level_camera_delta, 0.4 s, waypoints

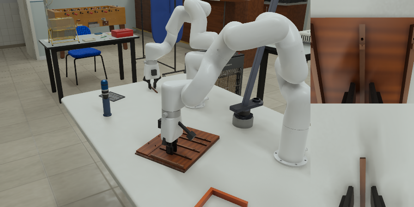R -38 663 1908, 0 100 -1, 94 0 34, 26. L 50 646 1071, 0 100 0, -59 0 -81, 20. Camera 688, -1 39 92, 100 3 0

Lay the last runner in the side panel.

R500500500500500500474
